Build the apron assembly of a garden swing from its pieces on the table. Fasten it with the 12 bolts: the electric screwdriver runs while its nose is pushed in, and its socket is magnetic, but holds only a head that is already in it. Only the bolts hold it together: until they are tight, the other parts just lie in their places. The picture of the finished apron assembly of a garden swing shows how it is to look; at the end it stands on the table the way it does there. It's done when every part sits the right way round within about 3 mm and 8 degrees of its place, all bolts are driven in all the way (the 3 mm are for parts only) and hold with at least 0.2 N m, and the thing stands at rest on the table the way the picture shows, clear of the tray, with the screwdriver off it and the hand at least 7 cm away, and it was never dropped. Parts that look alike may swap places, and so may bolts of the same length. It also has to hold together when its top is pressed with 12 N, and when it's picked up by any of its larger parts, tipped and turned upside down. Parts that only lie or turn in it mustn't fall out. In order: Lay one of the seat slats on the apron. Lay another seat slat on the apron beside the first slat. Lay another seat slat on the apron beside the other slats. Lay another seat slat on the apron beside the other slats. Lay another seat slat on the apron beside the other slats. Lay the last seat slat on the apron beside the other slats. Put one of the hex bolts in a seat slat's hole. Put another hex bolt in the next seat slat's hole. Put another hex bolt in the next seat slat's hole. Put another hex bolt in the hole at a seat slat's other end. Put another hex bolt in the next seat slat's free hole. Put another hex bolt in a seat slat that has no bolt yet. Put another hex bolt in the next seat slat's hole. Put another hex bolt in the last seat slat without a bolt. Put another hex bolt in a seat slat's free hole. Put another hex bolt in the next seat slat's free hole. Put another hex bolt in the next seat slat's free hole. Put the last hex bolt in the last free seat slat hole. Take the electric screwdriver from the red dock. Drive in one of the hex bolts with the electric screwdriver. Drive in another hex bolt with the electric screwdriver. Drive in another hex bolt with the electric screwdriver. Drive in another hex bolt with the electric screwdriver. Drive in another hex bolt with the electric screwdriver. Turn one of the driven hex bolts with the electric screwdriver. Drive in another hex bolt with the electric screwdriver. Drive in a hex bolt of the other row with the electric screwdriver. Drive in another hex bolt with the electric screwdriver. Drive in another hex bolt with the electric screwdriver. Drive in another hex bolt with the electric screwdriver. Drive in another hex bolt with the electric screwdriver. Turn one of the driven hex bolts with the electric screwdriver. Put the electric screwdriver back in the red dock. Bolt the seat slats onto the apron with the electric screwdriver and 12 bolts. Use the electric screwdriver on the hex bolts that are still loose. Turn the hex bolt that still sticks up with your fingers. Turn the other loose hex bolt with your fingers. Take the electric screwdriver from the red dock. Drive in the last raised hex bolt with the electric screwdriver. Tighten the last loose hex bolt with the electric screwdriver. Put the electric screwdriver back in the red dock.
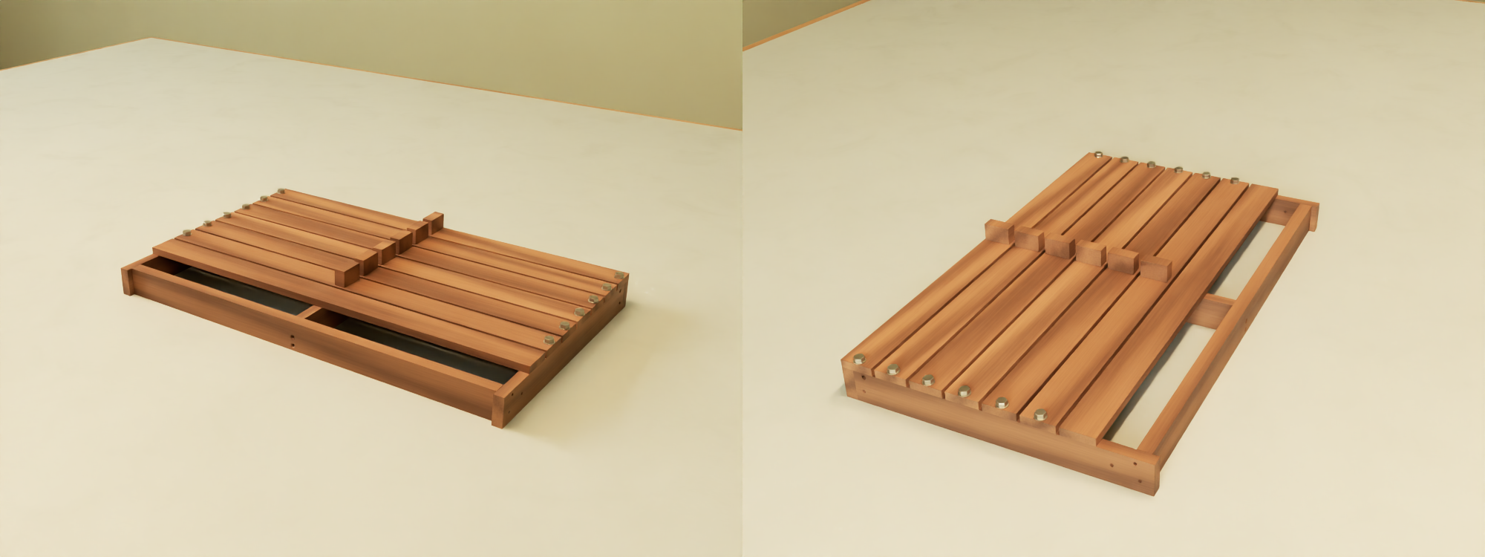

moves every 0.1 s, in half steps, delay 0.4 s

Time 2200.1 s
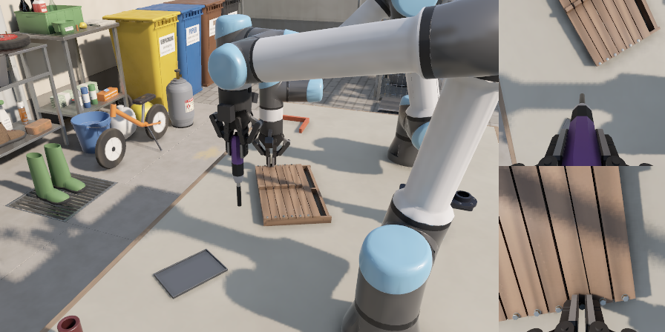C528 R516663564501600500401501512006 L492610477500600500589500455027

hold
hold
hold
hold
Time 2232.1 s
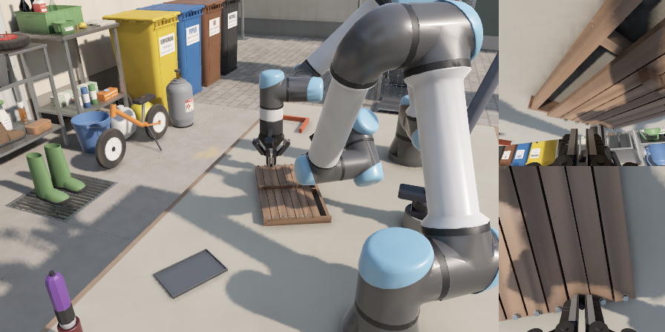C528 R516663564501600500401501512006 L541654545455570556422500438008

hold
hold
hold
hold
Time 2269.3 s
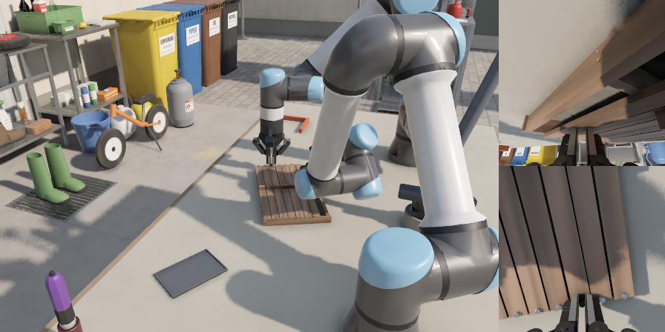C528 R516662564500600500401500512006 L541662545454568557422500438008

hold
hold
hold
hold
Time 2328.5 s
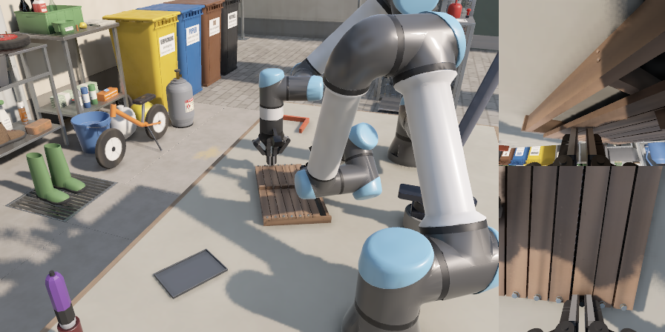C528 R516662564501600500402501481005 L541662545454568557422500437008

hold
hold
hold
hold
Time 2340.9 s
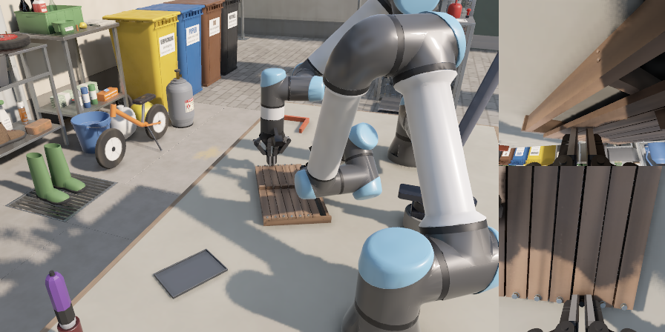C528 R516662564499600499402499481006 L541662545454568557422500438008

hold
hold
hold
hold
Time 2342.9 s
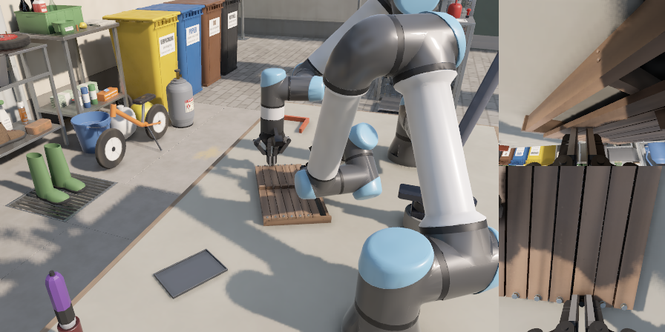C528 R516662564499600499402499481006 L541662545454568557422500438008

hold
hold
hold
hold
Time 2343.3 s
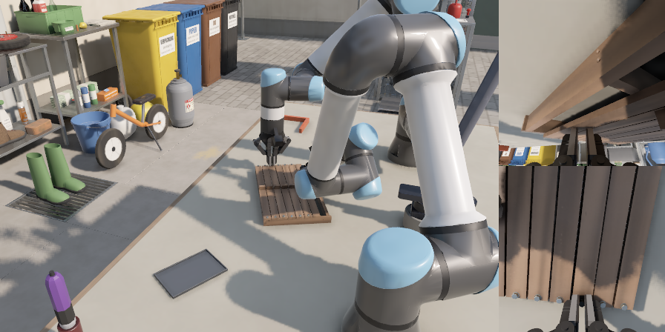C528 R516662564499600499402499481006 L541662545454568557422500438008

hold
hold
hold
hold
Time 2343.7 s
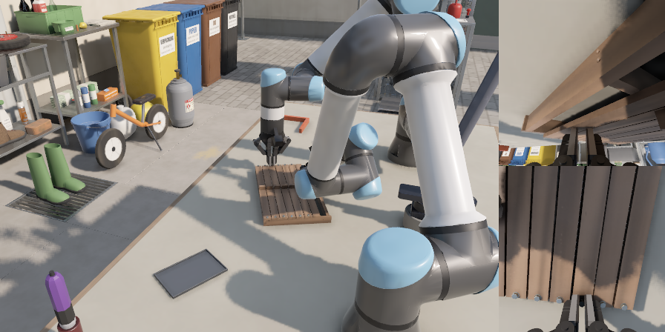C528 R516662564499600499402499481006 L541662545454568557422500438008

hold
hold
hold
hold
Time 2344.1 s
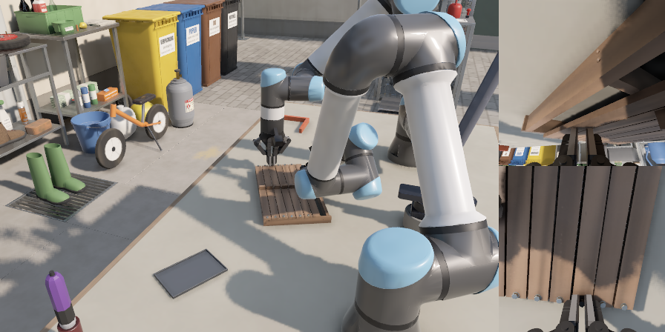C528 R516662564499600499402499481006 L541662545454568557422500438008

hold
hold
hold
hold
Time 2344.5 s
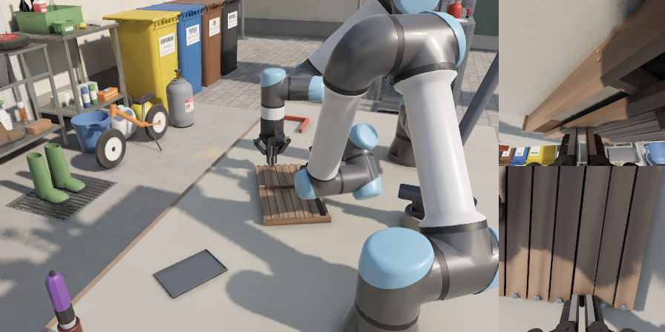C528 R516662564499600499402499481006 L541662545454568557422500438008

hold
hold
hold
hold
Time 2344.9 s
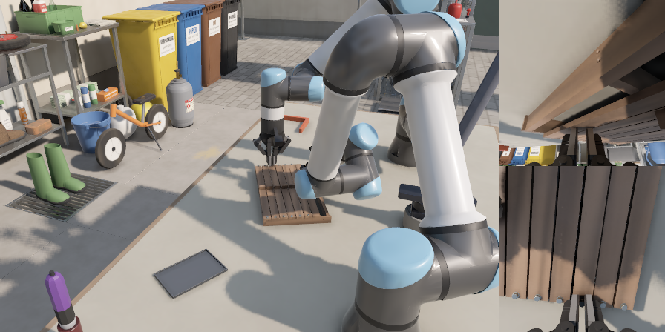C528 R516662564499600499402499481006 L541662545454568557422500438008

hold
hold
hold
hold
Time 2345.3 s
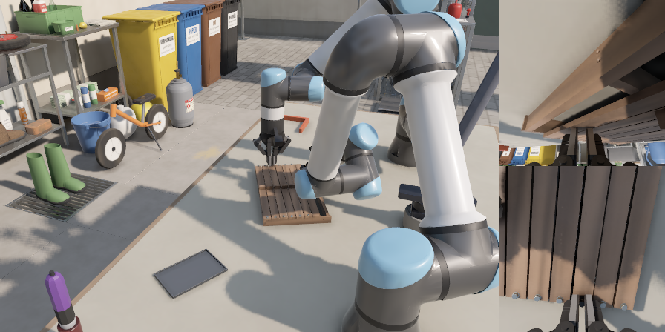C528 R516662564499600499402499481006 L541662545454568557422500438008

hold
hold
hold
hold
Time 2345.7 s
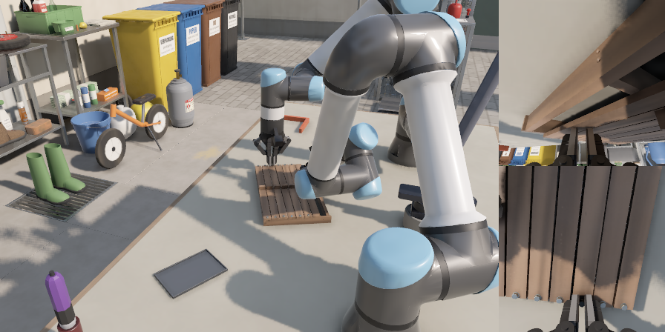C528 R516662564499600499402499481006 L541662545454568557422500438008

hold
hold
hold
hold
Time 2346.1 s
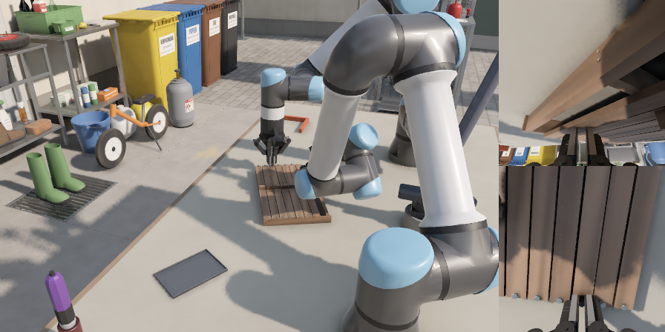C528 R516662564499600499402499481006 L541662545454568557422500438008

hold
hold
hold
hold
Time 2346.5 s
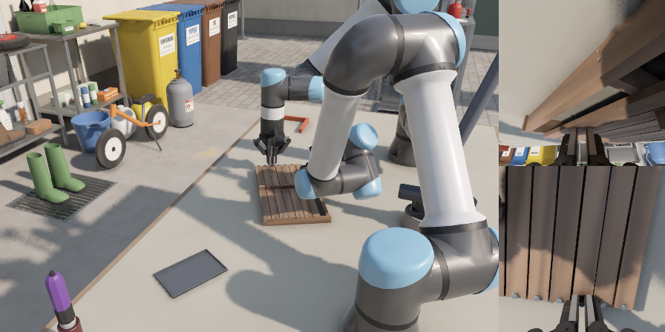C528 R516662564499600499402499481006 L541662545454568557422500438008

hold
hold
hold
hold
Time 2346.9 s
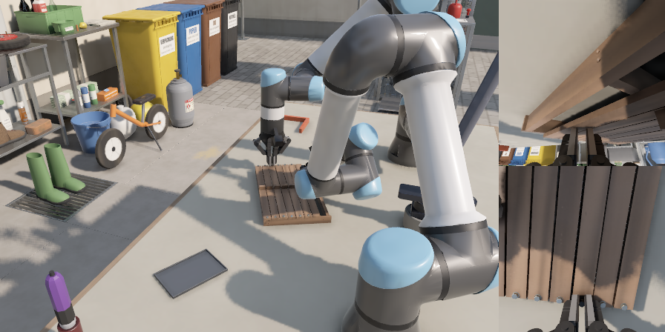C528 R516662564499600499402499481006 L541662545454568557422500438008

R506502503
hold
R504500503
hold
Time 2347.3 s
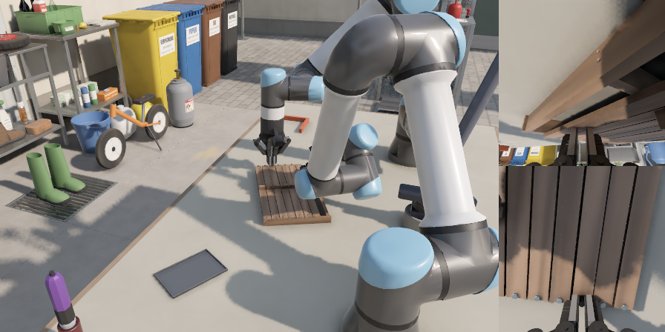C528 R516662564499600499402499481006 L541662545454568557422500438008

hold
hold
hold
hold
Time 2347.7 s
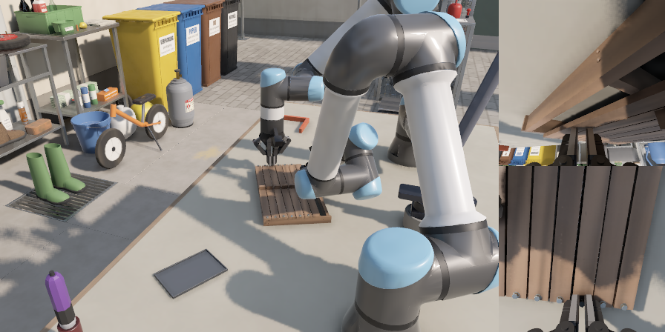C528 R516662564500600500402500481005 L541662545454568557422500438008

hold
hold
hold
hold
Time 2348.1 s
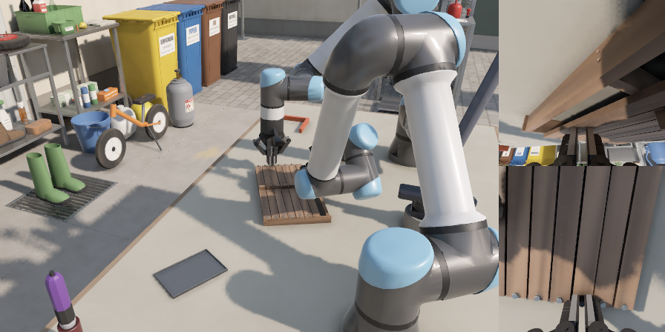C528 R516662564500600500402500481005 L541662545454568557422500438008

hold
hold
hold
hold
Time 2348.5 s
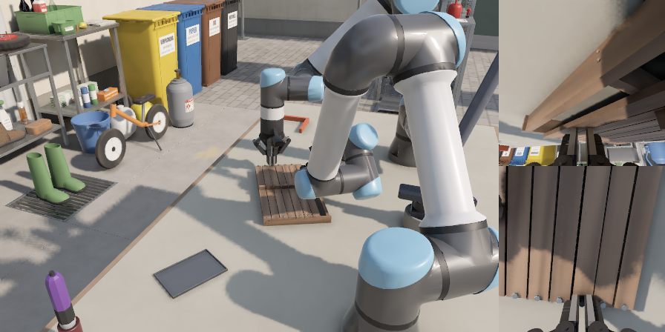C528 R516662564500600500402500481005 L541662545454568557422500438008

hold
hold
hold
hold
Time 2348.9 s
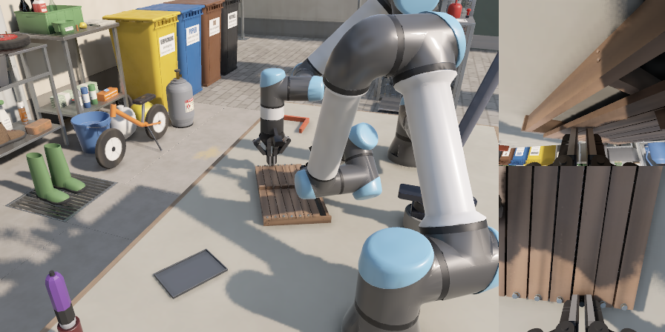C528 R516662564500600500402500481005 L541662545454568557422500438008

hold
hold
hold
hold
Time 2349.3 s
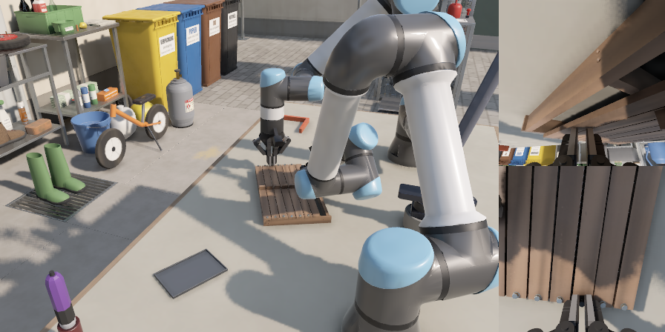C528 R516662564500600500402500481005 L541662545454568557422500438008

hold
hold
hold
hold
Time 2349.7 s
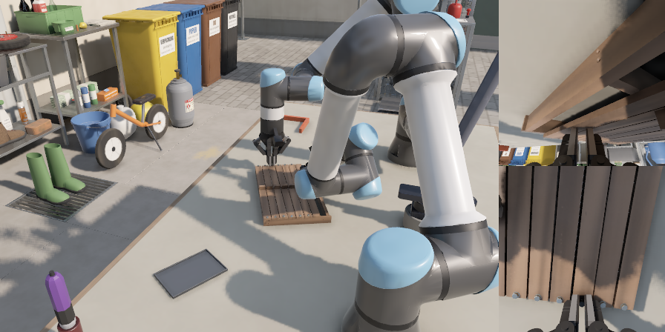C528 R516662564500600500402500481005 L541662545454568557422500438008

hold
hold
hold
hold
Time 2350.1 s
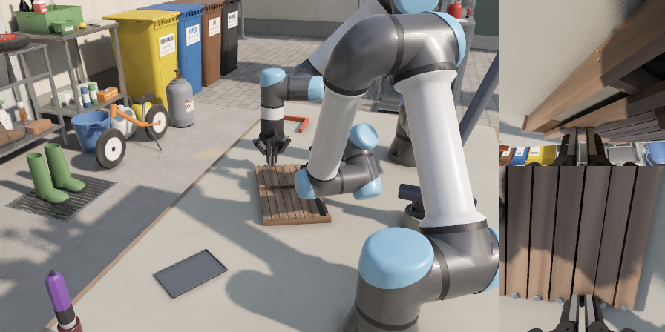C528 R516662564500600500402500481005 L541662545454568557422500438008

hold
hold
hold
hold
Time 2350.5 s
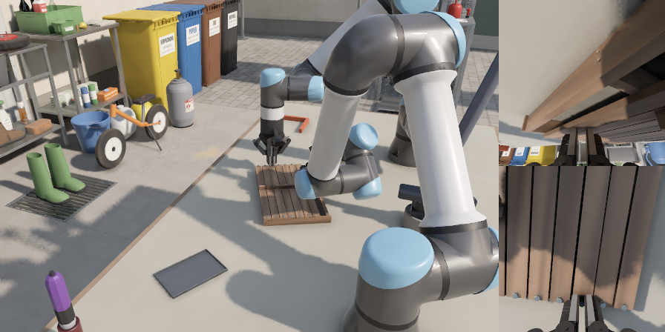C528 R516662564500600500402500481005 L541662545454568557422500438008

hold
hold
hold
R504498503
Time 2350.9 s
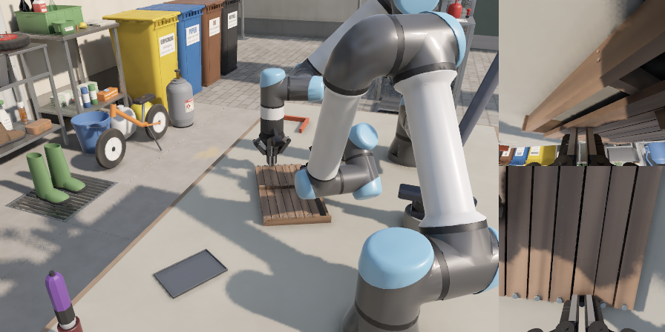C528 R516662564500600500402500481005 L541662545454568557422500438008

hold
hold
hold
hold
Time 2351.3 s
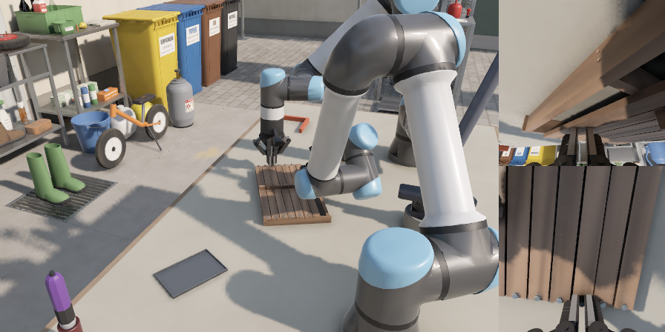C528 R516662564500600500402500481005 L541662545454568557422500438008

hold
hold
hold
hold
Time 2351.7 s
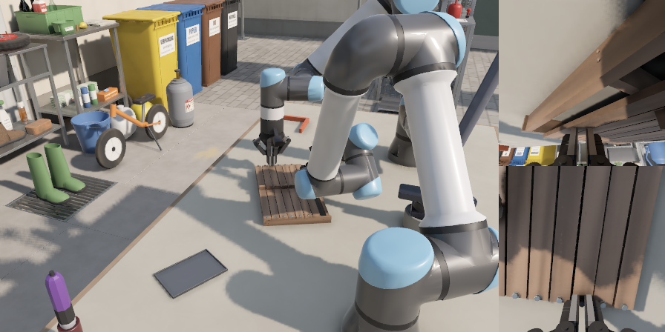C528 R516662564500600500402500481005 L541662545454568557422500438008

hold
hold
hold
hold
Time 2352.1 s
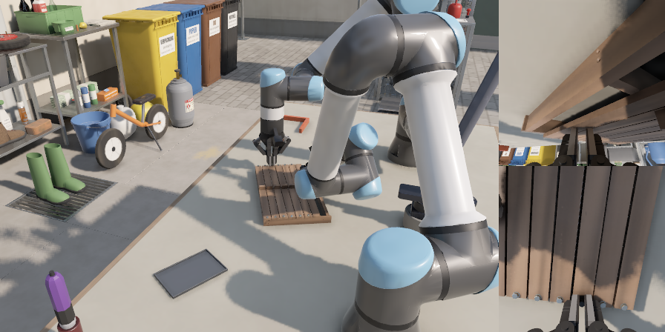C528 R516662564500600500402500481005 L541662545454568557422500438008

hold
hold
hold
hold
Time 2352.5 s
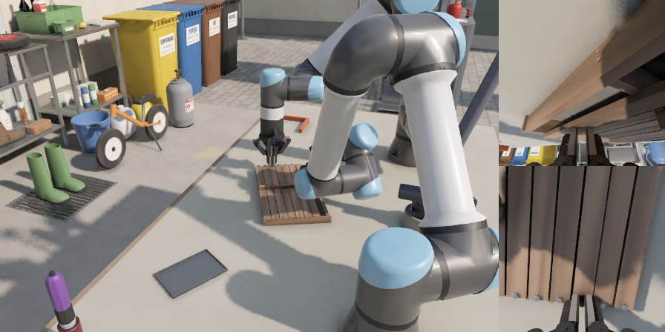C528 R516662564500600500402500481005 L541662545454568557422500438008

hold
hold
hold
hold
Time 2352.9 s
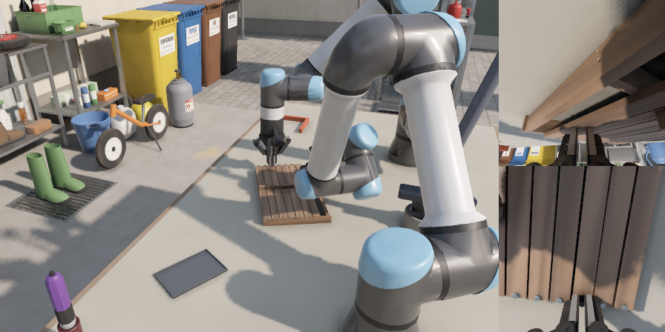C528 R516662564500600500402500481005 L541662545454568557422500438008

hold
hold
hold
hold
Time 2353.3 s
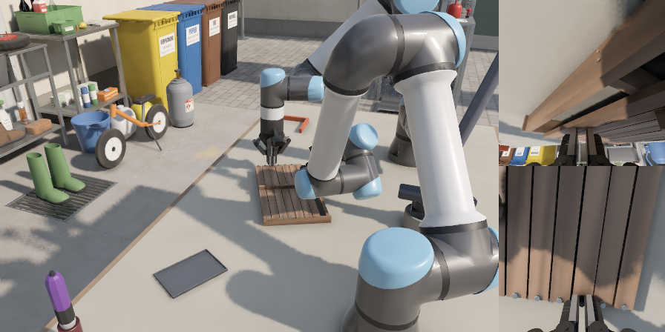C528 R516662564500600500402500481005 L541662545454568557422500438008

hold
hold
hold
hold
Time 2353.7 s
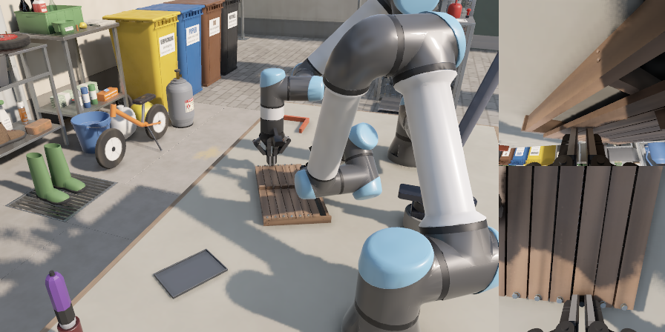C528 R516662564500600500402500481005 L541662545454568557422500438008

hold
hold
hold
hold
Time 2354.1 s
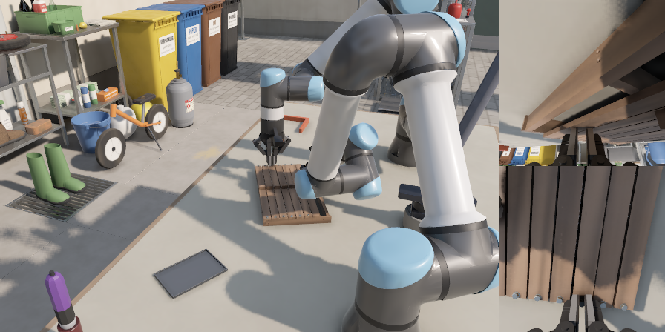C528 R516662564500600500402500481005 L541662545454568557422500438008

hold
hold
hold
hold
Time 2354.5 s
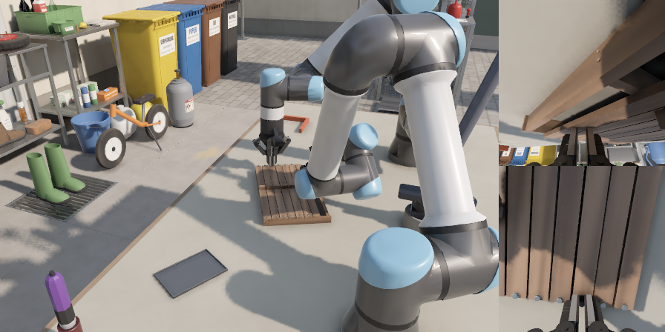C528 R516662564500600500402500481005 L541662545454568557422500438008

hold
hold
hold
hold
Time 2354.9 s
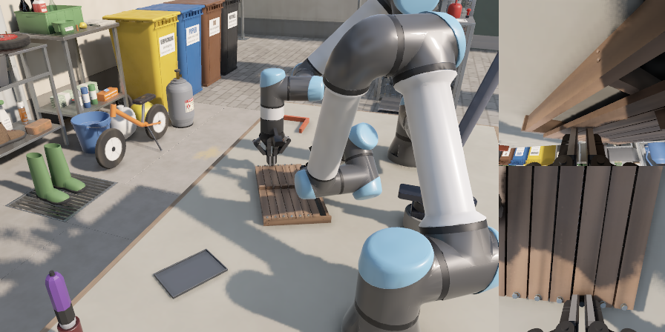C528 R516662564500600500402500481005 L541662545454568557422500438008

hold
hold
hold
hold
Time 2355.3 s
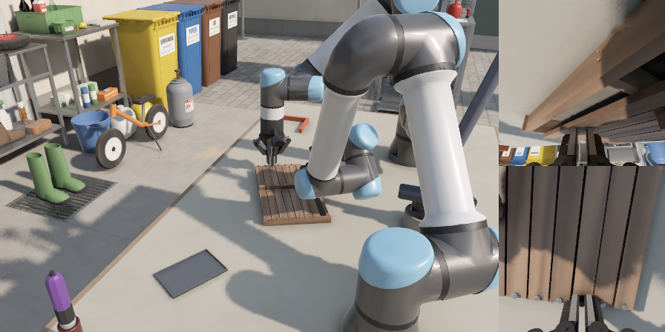C528 R516662564500600500402500481005 L541662545454568557422500438008

hold
hold
hold
hold
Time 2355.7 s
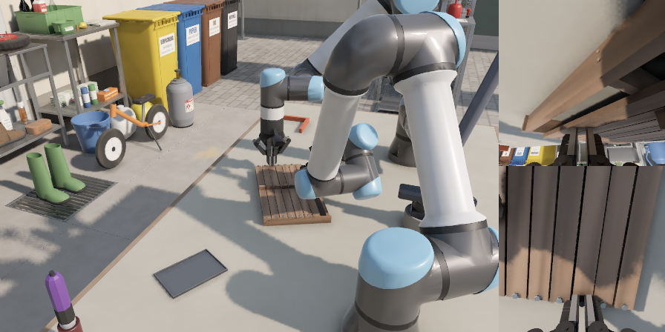C528 R516662564500600500402500481005 L541662545454568557422500438008

hold
hold
hold
hold
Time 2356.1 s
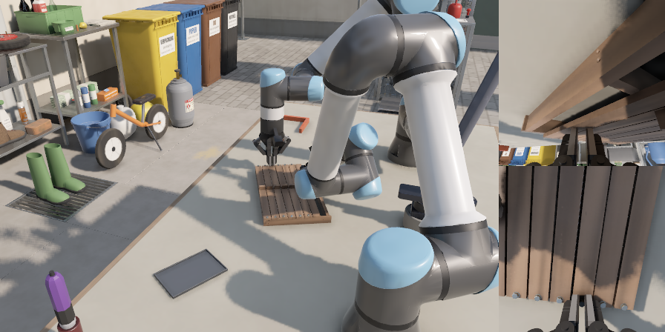C528 R516662564500600500402500481005 L541662545454568557422500438008

hold
hold
hold
hold
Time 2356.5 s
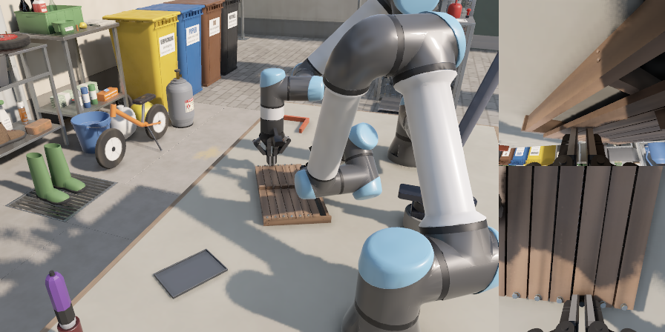C528 R516662564500600500402500481005 L541662545454568557422500438008

hold
hold
hold
hold
